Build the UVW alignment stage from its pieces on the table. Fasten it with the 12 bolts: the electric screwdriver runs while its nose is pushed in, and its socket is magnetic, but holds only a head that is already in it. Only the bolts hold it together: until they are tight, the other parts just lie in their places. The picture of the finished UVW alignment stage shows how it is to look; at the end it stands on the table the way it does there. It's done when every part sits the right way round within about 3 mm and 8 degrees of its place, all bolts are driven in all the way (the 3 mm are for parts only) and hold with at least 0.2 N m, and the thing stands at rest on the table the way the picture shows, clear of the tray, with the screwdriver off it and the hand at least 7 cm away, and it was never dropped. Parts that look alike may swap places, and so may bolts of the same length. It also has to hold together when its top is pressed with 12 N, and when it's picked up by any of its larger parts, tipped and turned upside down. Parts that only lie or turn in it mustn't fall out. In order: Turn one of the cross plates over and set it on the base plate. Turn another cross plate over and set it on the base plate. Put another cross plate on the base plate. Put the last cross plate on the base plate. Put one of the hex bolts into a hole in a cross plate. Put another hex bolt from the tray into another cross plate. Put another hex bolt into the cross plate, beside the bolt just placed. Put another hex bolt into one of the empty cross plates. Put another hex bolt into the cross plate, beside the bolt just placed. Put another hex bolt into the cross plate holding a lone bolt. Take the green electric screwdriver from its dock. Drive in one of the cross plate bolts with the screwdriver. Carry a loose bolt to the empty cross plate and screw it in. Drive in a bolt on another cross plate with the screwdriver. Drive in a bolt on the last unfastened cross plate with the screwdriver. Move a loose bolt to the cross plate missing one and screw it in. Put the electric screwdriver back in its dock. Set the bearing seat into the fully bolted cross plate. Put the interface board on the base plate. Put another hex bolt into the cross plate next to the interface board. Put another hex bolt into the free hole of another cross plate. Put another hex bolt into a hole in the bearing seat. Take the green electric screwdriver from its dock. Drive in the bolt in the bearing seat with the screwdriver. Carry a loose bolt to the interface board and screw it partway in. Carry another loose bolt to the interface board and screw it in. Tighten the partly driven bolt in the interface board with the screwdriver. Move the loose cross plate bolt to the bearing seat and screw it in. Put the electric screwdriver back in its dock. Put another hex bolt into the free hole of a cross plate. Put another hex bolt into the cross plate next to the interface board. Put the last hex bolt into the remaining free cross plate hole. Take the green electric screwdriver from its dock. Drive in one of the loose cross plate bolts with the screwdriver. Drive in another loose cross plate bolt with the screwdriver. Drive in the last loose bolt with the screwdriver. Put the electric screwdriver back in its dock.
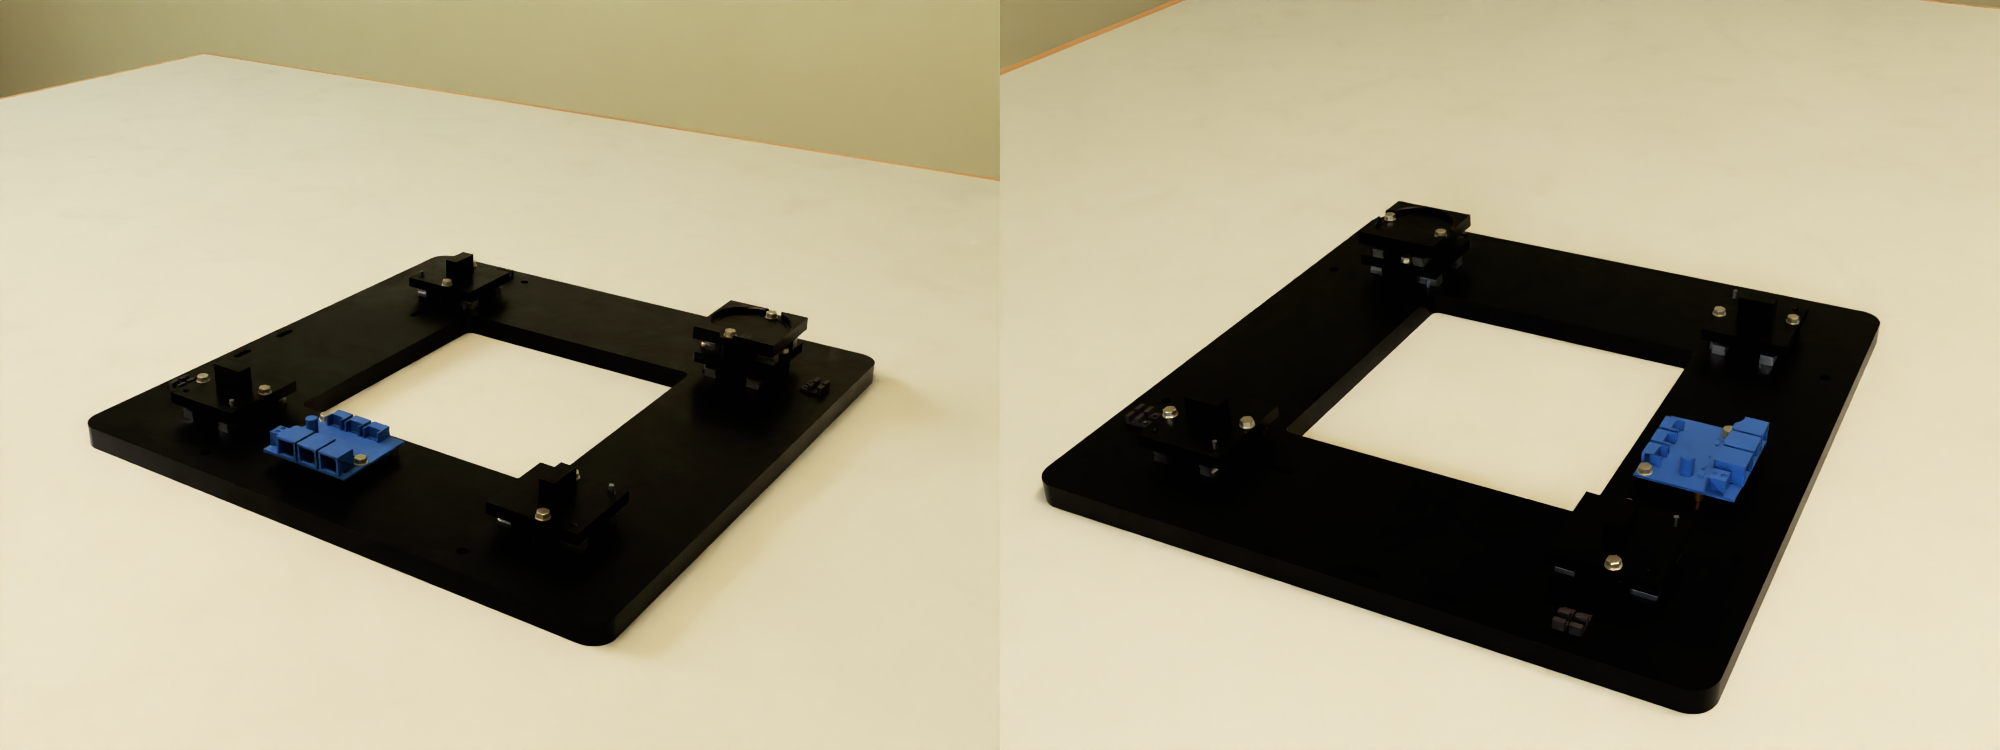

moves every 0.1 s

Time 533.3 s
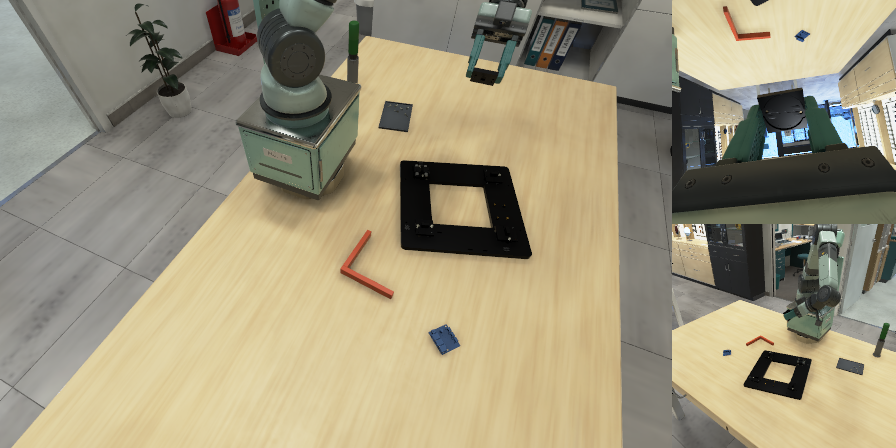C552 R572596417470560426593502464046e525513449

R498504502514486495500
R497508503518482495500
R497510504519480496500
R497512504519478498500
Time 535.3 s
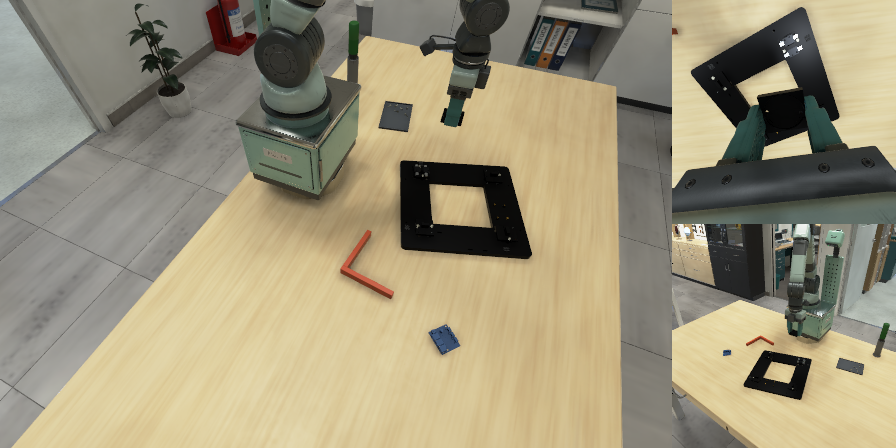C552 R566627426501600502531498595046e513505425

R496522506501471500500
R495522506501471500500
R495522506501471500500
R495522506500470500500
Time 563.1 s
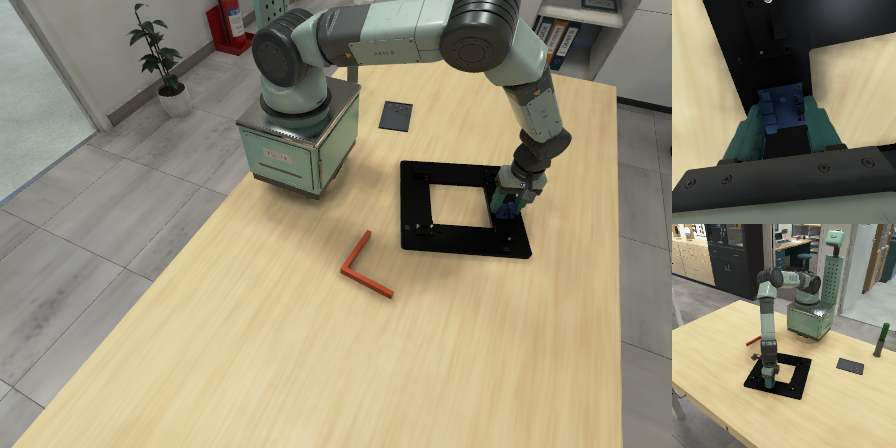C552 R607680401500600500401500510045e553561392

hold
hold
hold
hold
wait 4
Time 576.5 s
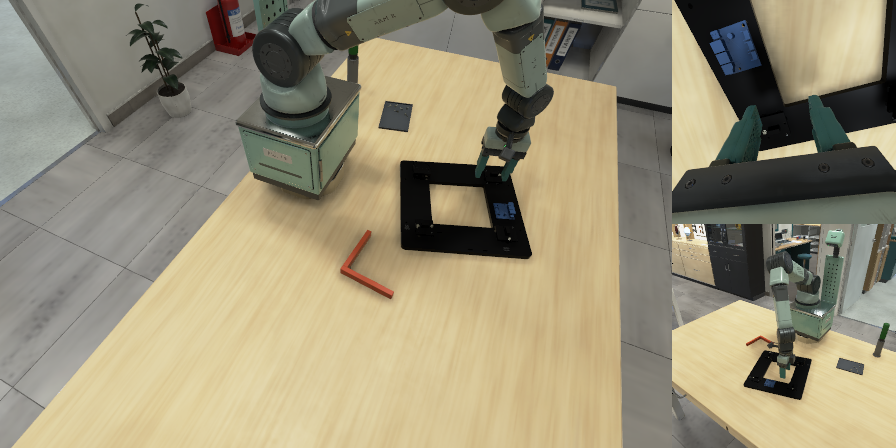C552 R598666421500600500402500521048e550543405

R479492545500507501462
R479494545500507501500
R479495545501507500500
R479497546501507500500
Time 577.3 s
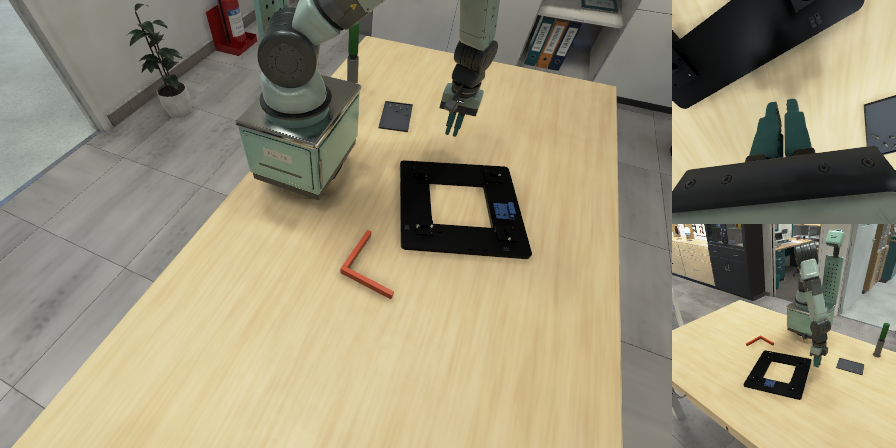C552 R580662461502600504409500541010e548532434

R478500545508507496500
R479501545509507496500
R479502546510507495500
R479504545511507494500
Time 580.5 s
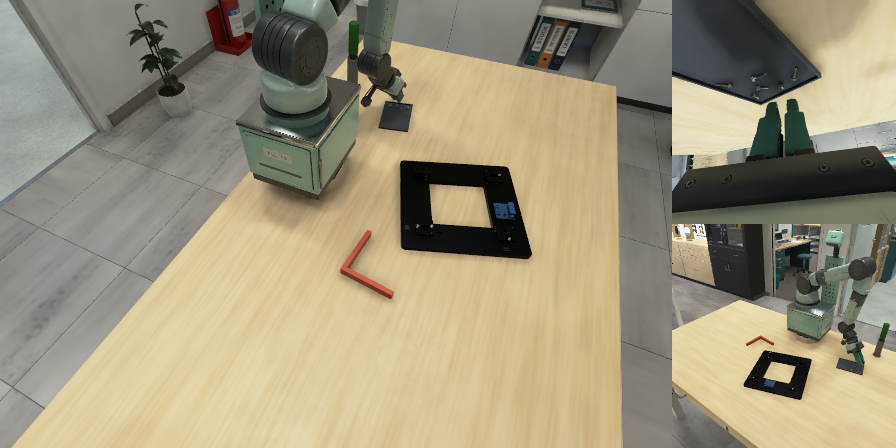C552 R552676522544577547427501568010e527549499

R500512502496499495500
R500511501
R500509499499500499500
R500506500
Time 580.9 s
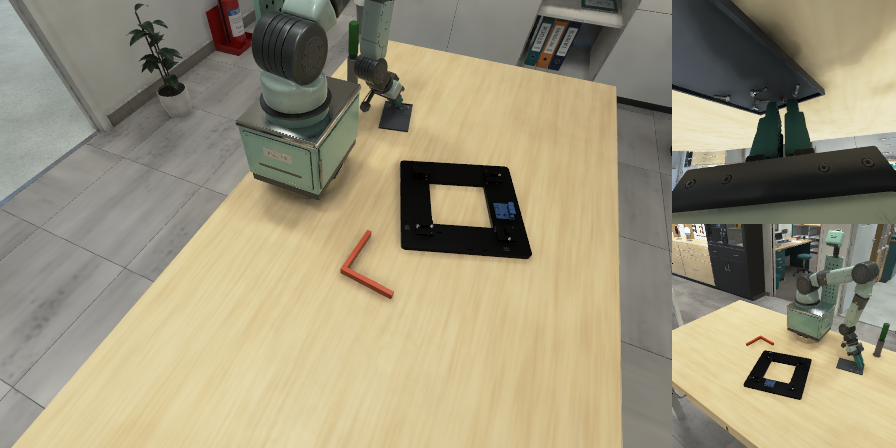C552 R552680522547576544426507567010e525554503

R500504500
hold
hold
R500501500500500500497
hold
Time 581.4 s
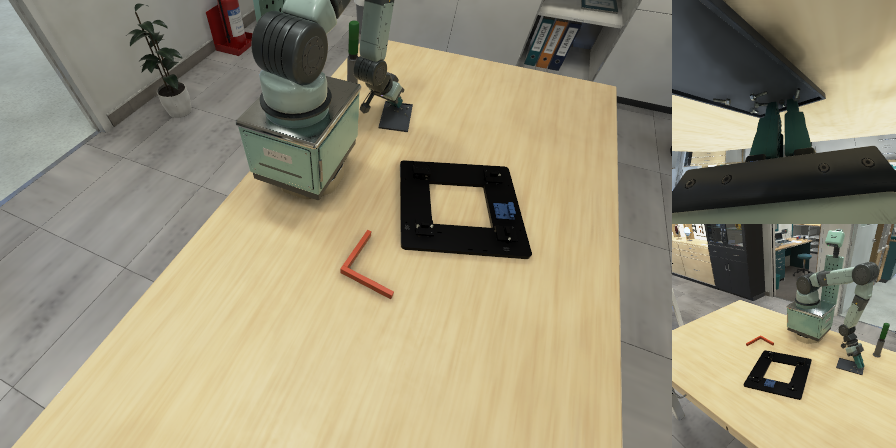C552 R552681522548576544426507567010e525555504

hold
hold
hold
R500501500500500501497
hold
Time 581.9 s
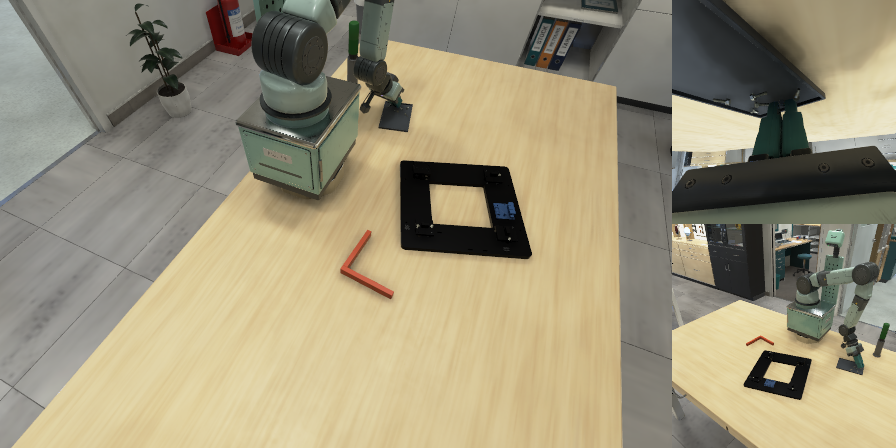C552 R552681522547576544426507567006e525555504

hold
hold
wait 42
R500496500
R500489499
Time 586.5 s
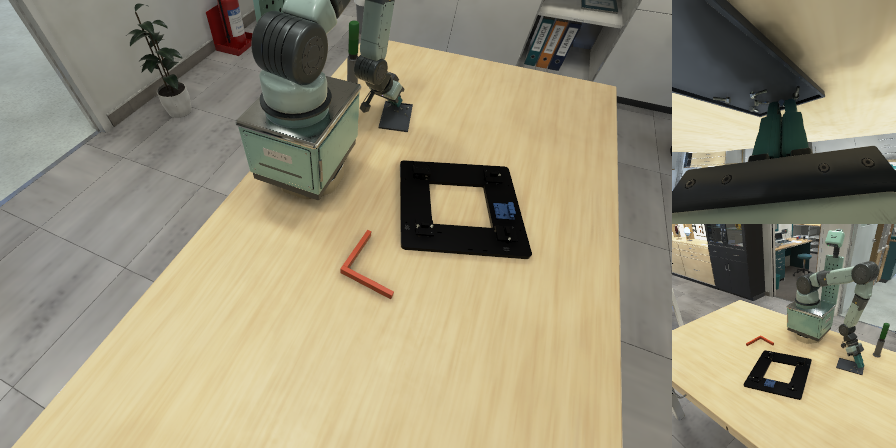C552 R552680522547576544426506567006e525554503

R504481492498499501500
R510474480495498504500
R514476468493498507500
R516481460491497508500
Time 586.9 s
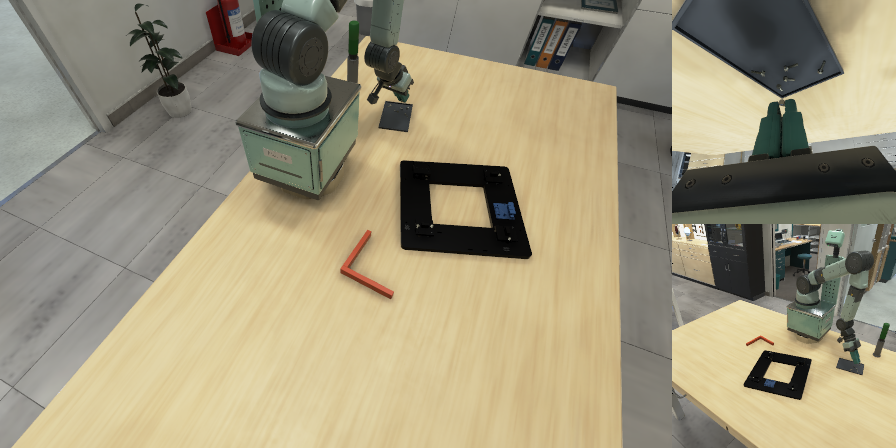C552 R556670512540583539424506565006e528542494

R517486455490496509500
R518488453489495509500
R519491453488495509500
R519493453488496509500
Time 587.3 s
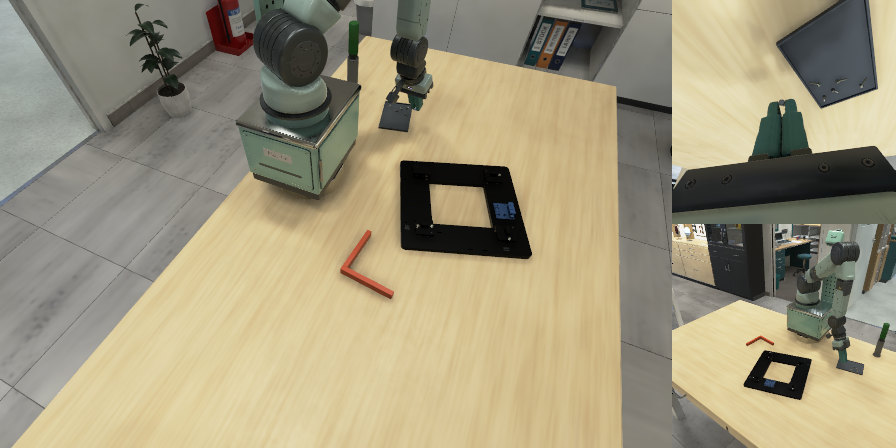C552 R563666492526593527419506558006e535531475

R519495453488496509500
R519495452488496508500
R519495452488496508500
R519495452488496508500
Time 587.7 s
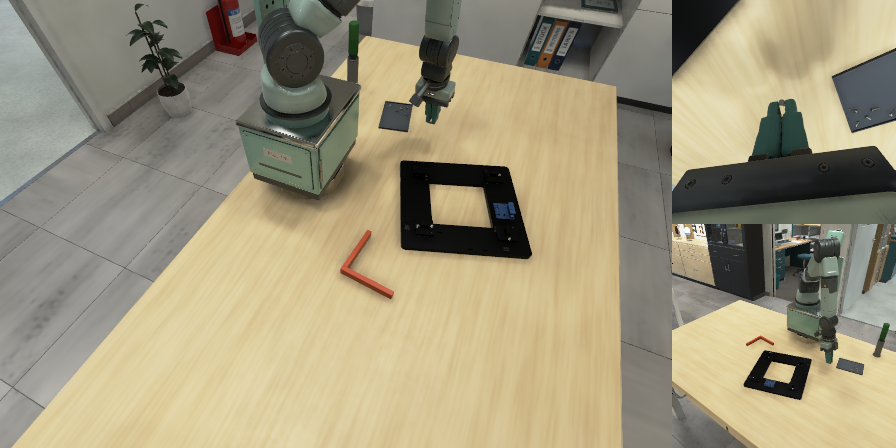C552 R571663472513598512415505552006e542528454

R520496453488495508500
R520497453488495508500
R520498452487496508500
R519499453487496507500
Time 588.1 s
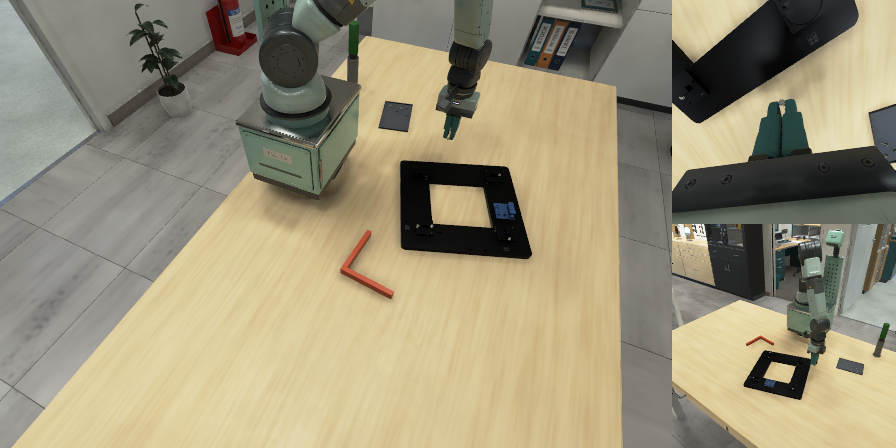C552 R579662451501600495411503546006e547530436

R518500453487495507500
R519500452487495506500
R519502451486495506500
R519503453486496506500
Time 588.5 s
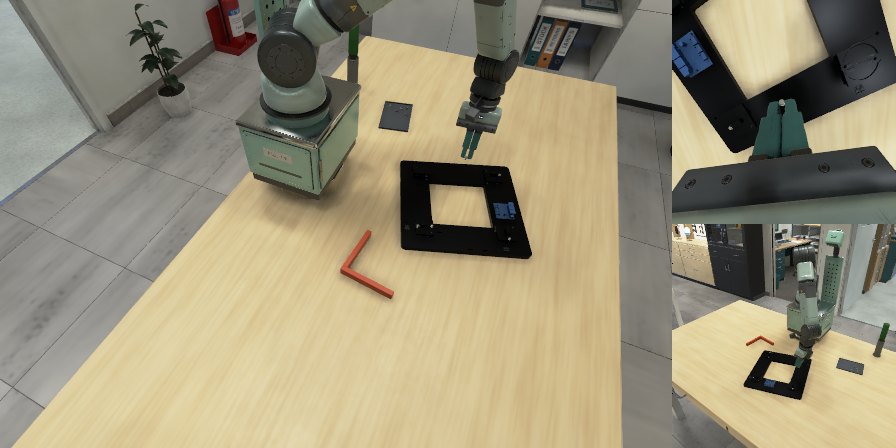C552 R587663431492597475408502538006e551535431

R518504451486495506500
R518504452487495505500
R519506452486495504500
R519508454486495504500
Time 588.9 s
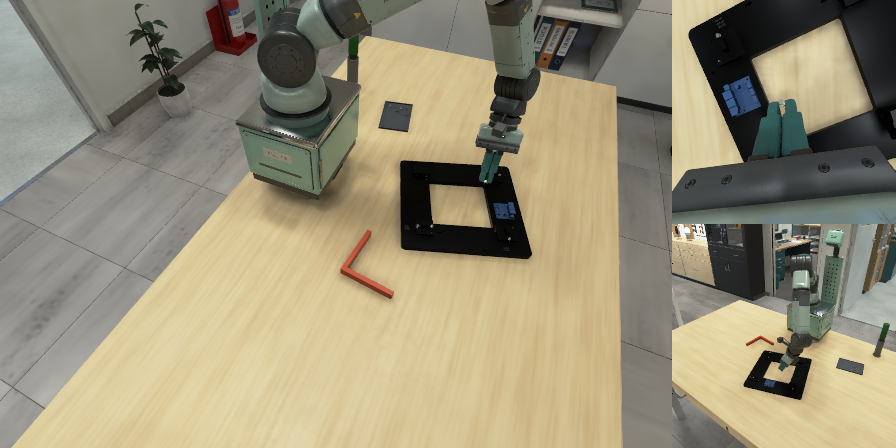C552 R594665410487589457405502532006e556543429

R519509456486495504500
R520510455486495504500
R518513459487495504500
R514517466489496503500
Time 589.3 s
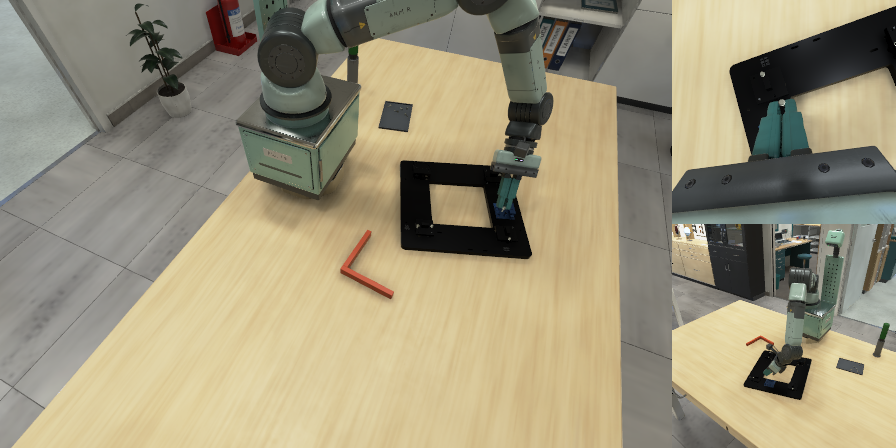C552 R601670392485579440403500525006e562556429

R508518478493498501500
R503516490497499500500
R501510498
hold
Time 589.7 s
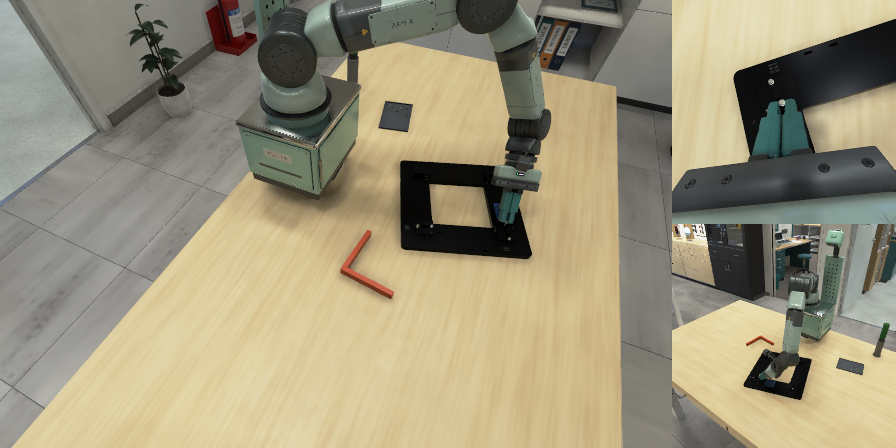C552 R603675388485576436403501523006e565564429

hold
hold
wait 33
R500502500
R500504501
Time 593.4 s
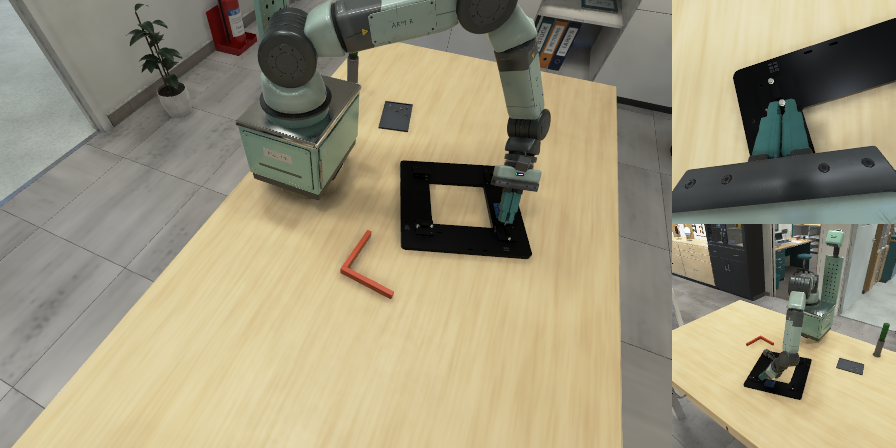C552 R603675388485576436403501523006e565564429

hold
R500502500
R500503499
R500504499
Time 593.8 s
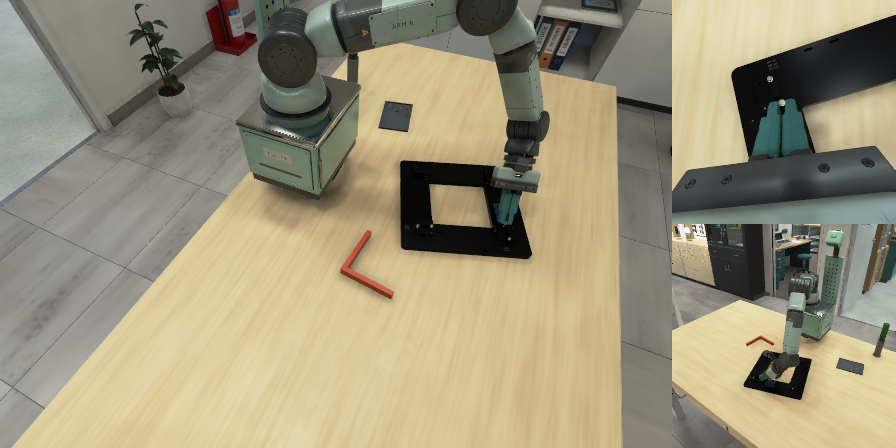C552 R603677388485576436403501523006e565565429

R500503500
R500502500
hold
hold
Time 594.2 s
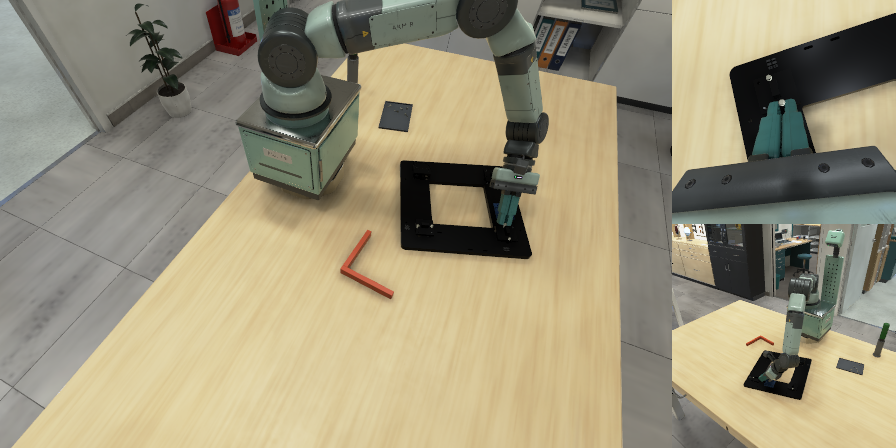C552 R603678388485576436403501523006e565566429

hold
hold
hold
hold
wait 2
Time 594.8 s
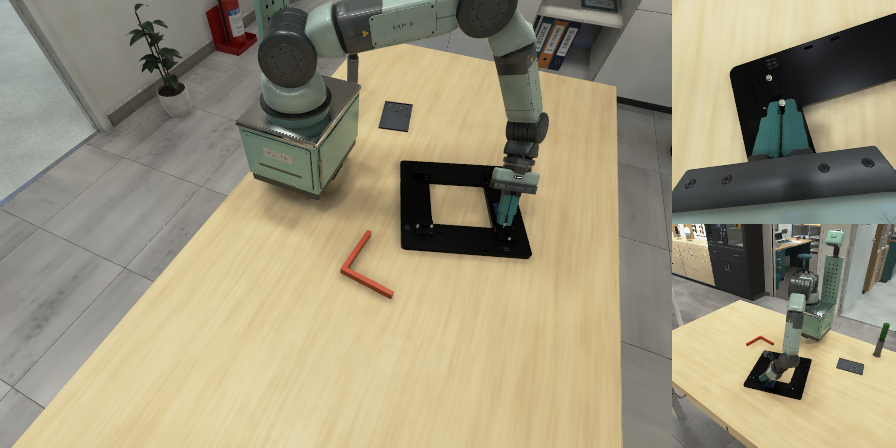C552 R603678388485576436403501523006e565566429

hold
hold
hold
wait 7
R500501500
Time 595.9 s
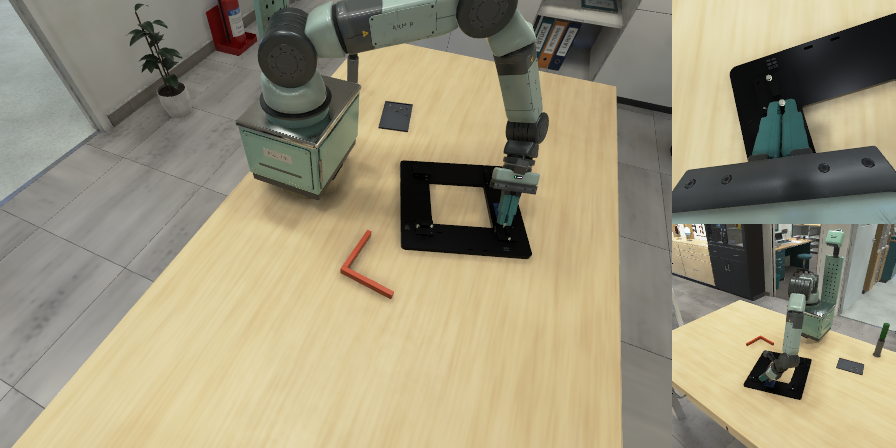C552 R603678388485576436403501523006e565566429

hold
hold
hold
hold
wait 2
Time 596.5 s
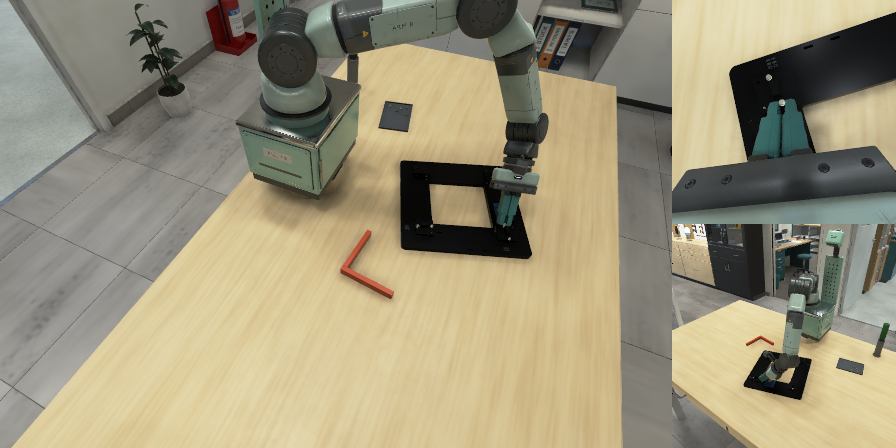C552 R603678388485576436403501523006e565566429

hold
hold
hold
hold
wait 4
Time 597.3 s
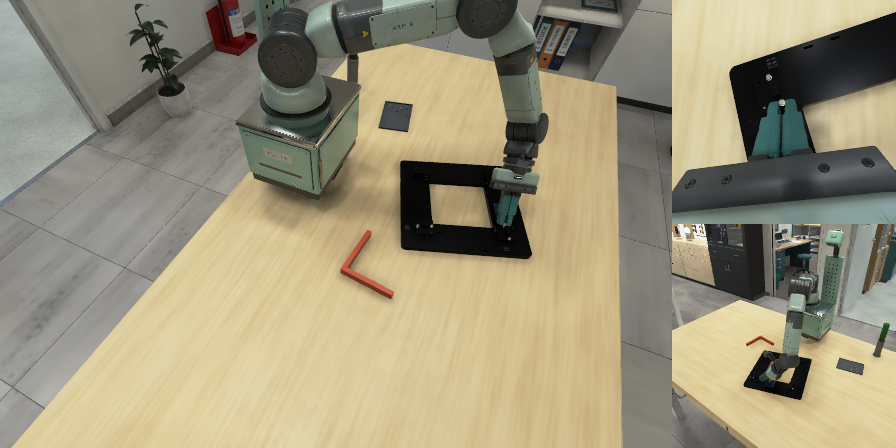C552 R603678388485576436403501523006e565566429

hold
hold
hold
hold
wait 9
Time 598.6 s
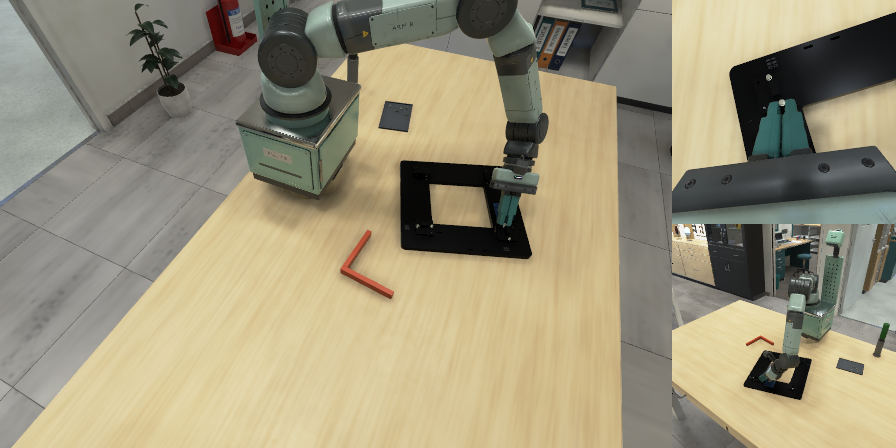C552 R603678388485576436403501523006e565566429

hold
hold
hold
hold
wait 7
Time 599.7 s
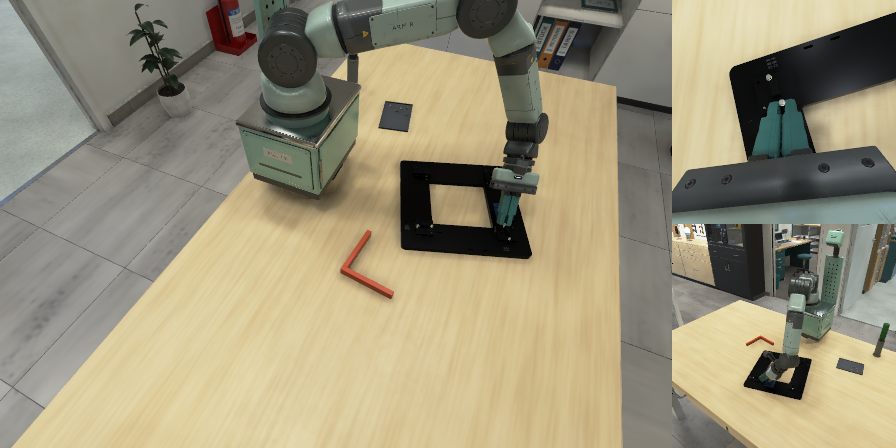C552 R603678388485576436403501523006e565566429

hold
hold
hold
hold
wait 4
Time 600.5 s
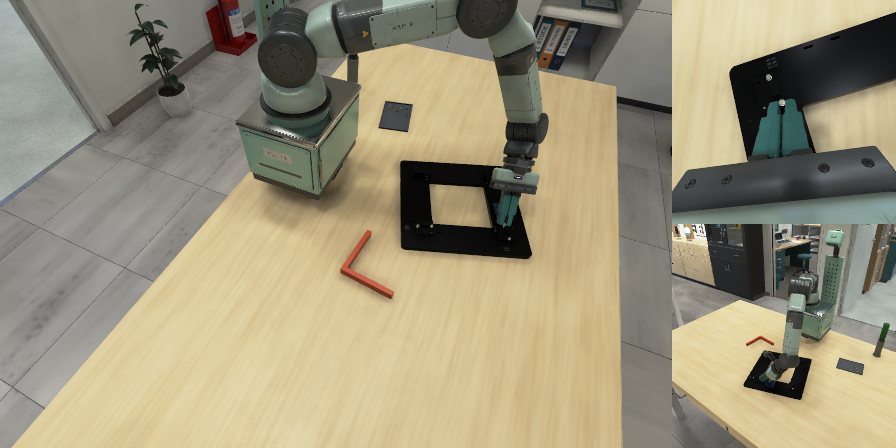C552 R603678388485576436403501523006e565566429

hold
hold
hold
hold
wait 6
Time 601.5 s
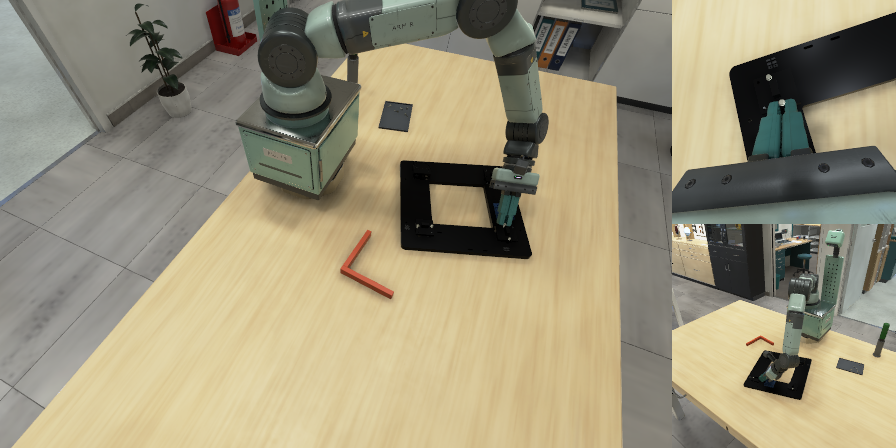C552 R603678388485576436403501523006e565566429

hold
hold
hold
hold
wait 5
